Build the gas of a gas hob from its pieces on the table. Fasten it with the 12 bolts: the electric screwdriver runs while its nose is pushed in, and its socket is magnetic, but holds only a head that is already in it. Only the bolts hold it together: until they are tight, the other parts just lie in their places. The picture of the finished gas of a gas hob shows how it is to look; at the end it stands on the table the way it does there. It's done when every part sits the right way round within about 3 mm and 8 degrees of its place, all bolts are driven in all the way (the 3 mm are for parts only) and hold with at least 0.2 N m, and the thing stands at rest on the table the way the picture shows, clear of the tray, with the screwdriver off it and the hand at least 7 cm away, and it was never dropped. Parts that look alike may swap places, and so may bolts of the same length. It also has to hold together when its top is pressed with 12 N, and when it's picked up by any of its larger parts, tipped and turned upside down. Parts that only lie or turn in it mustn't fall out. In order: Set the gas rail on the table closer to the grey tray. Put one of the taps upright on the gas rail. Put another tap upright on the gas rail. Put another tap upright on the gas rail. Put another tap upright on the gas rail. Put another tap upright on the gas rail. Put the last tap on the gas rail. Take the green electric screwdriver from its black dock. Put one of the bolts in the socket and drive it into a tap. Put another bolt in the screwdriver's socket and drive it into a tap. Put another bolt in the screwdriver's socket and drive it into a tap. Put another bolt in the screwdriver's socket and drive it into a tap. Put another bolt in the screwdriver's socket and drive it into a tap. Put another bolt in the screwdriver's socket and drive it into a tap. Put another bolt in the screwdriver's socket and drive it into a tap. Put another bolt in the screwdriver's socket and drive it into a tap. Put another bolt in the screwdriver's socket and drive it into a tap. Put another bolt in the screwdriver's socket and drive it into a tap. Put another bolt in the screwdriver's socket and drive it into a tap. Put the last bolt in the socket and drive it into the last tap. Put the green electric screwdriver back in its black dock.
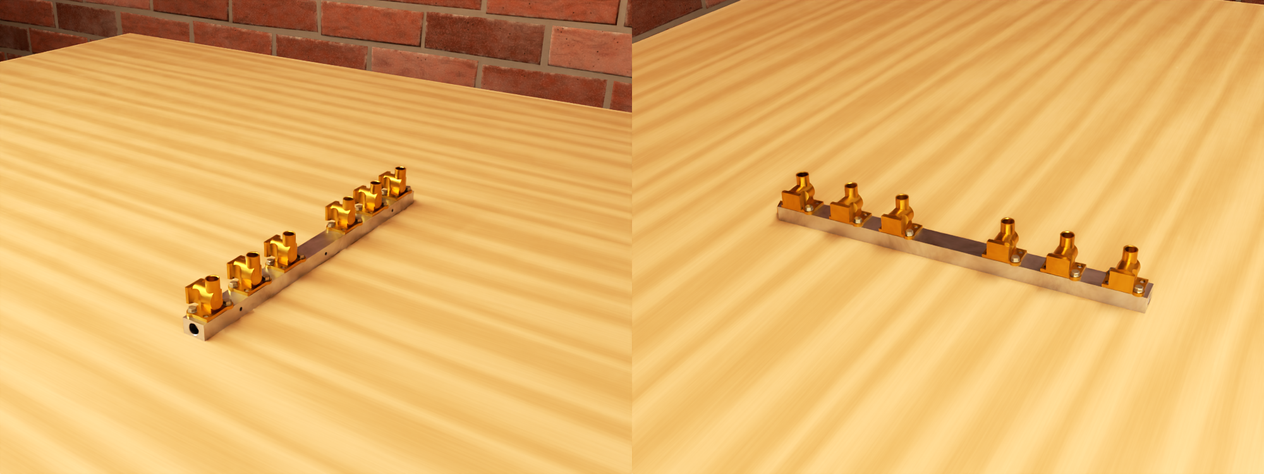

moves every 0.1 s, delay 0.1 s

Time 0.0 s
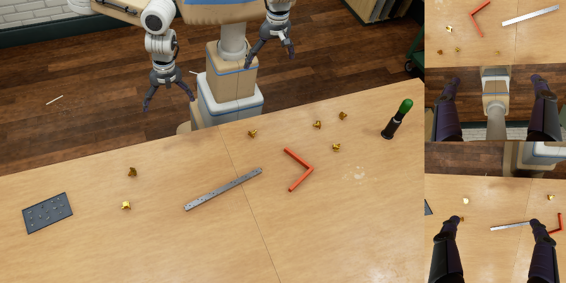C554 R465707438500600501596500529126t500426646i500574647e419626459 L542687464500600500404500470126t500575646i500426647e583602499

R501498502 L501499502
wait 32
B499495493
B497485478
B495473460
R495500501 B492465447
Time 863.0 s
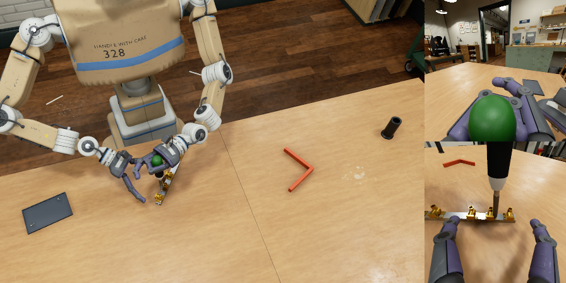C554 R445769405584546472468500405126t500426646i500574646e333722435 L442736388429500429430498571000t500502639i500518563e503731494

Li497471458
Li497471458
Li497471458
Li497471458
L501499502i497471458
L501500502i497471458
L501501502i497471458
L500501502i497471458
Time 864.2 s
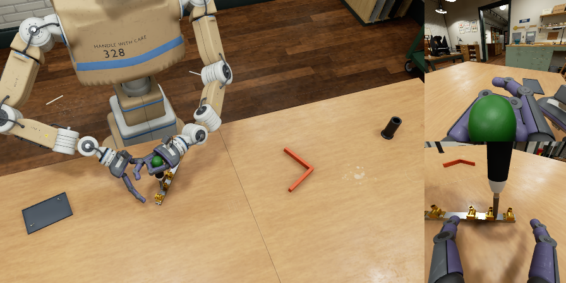C554 R445769405584546472468500405126t500426646i500574646e333722435 L442737389429500430430498571000t500502639i500518563e503731494

Li497471458
Li497471458
L501503502i497471458
Li497471458
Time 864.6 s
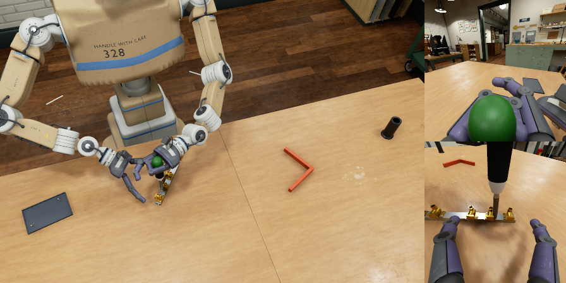C554 R445769405584546472468500405126t500426646i500574646e333722435 L442738388429501430430498571000t500502639i500518563e502730494

Li497471458
Li497471458
Li497471458
Li497471458
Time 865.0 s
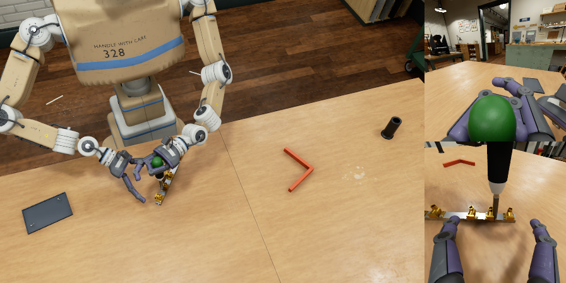C554 R445769405584546472468500405126t500426646i500574646e333722435 L442738388429501430430498571000t500502639i500518563e502730494

Li497471458
Li497471458
L501503503i497471458
Li497471458
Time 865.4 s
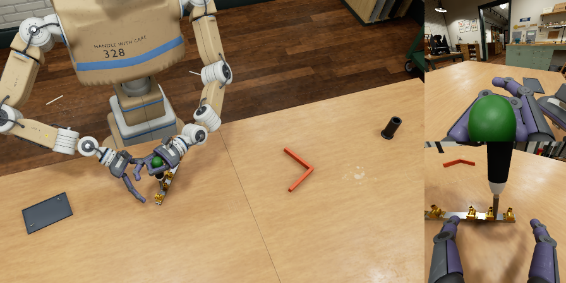C554 R445769405584546472468500405126t500426646i500574646e333722435 L442738388429501429429498571000t500502639i500518563e502730494

Li497471458
L501503502i497471458
Li497471458
L501503502i497471458
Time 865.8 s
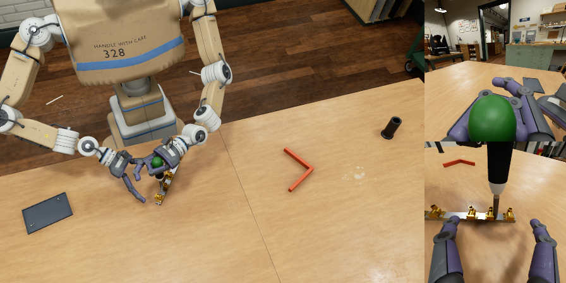C554 R445769405584546472468500405126t500426646i500574646e333722435 L442738388429501430430498571000t500502639i500518563e502730494

L501503503i497471458
L501503503i497471458
Li497471458
L502504502i497471458
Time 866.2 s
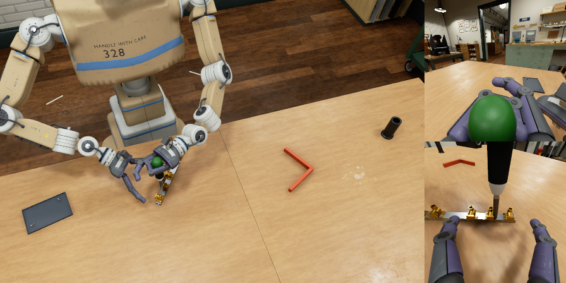C554 R445769405584546472468500405126t500426646i500574646e333722435 L442738388429501430430498571000t500502639i500518563e502730494

Li497471458
Li497471458
L501503503i497471458
Li497471458
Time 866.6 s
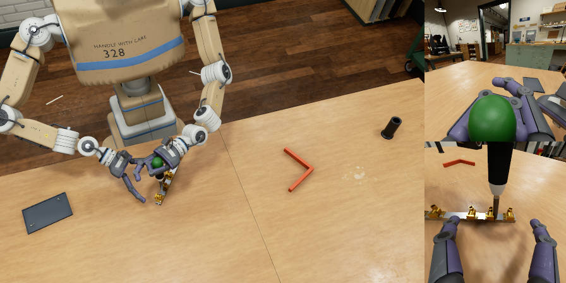C554 R445769405584546472468500405126t500426646i500574646e333722435 L442739388429501430430498571000t500502639i500518563e502730494

Li497471458
Li497471458
Li497471458
Li497471458
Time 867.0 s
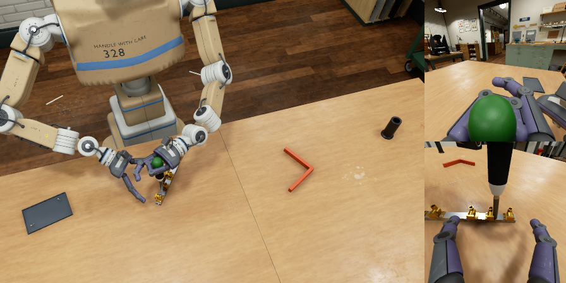C554 R445769405584546472468500405126t500426646i500574646e333722435 L442739388429501430430498571000t500502639i500518563e502730494

Li497471458
Li497471458
Li497471458
Li497471458
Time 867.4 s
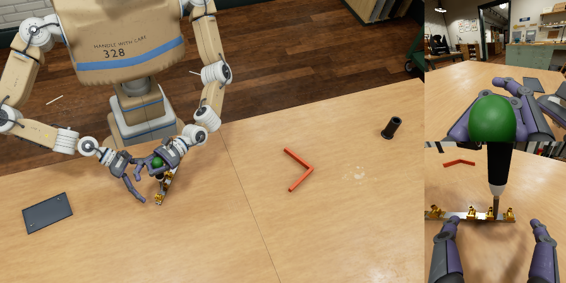C554 R445769405584546472468500405126t500426646i500574646e333722435 L442739388429501430430498571000t500502639i500518563e502730494

Li497471458
Li497471458
Li497471458
Li497471458
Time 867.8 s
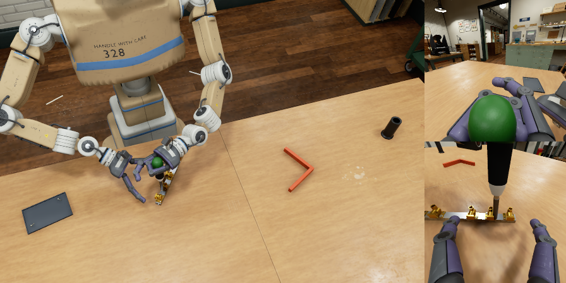C554 R445769405584546472468500405126t500426646i500574646e333722435 L442739388429501430430498571000t500502639i500518563e502731494

Li497471458
Li497471458
Li497471458
Li497471458
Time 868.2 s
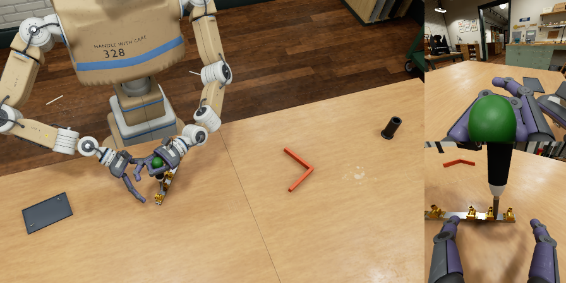C554 R445769405584546472468500405126t500426646i500574646e333722435 L442739388429501430430498571000t500502639i500518563e502731494

L501503503i497471458
Li497471458
Li497471458
Li497471458
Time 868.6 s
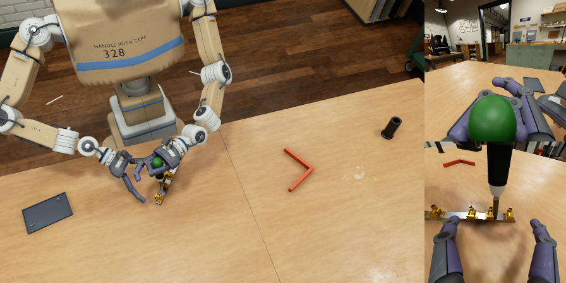C554 R445769405584546472468500405126t500426646i500574646e333722435 L442739388429501429429498571000t500502639i500518563e502731494

Li497471458
Li497471458
Li497471458
L501502502i497471458
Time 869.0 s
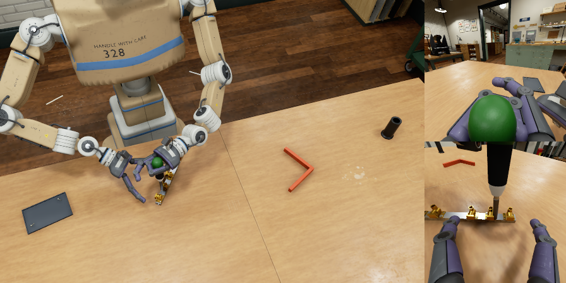C554 R445769405584546472468500405126t500426646i500574646e333722435 L442739388429501430430498571000t500502639i500518563e502731494

Li497471458
Li497471458
Li497471458
Li497471458
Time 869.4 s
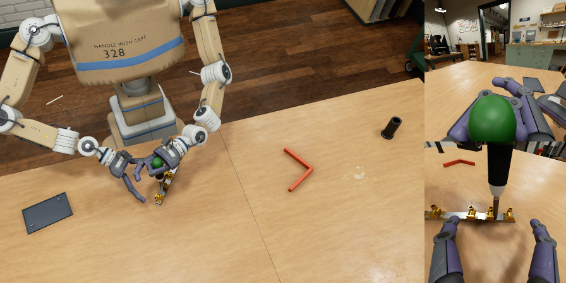C554 R445769405584546472468500405126t500426646i500574646e333722435 L442739388429501430430498571000t500502639i500518563e502730494

Li497471458
Li497471458
R499496502 L502502502499498501500i497471458
R496492503 L503502501499496501500i497471458e500504504
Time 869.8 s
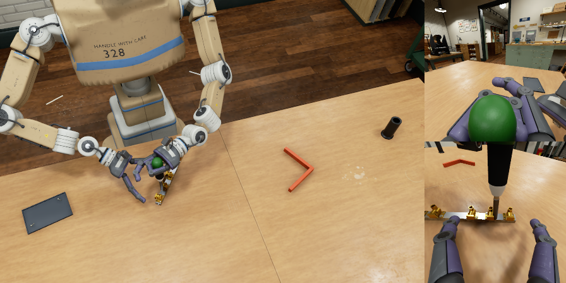C554 R445769405584546472468500405126t500426646i500574646e333722435 L442739388429501429429498571000t500502639i500518563e502731494

R494489503 L503483501500496501500i497471458
R494488503 L502453502i497471458
R495491503 L501446502i497471458
L500468503i497471458
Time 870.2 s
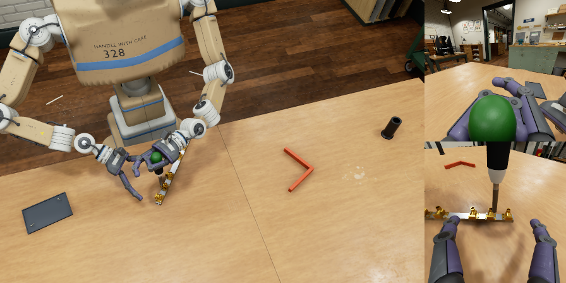C554 R443766406584546472468500405126t500426646i500574646e330720435 L443728388432500427427498568000t500502639i500518563e504731495

Li497471458
Li497471458
Li497471458
Li497471458
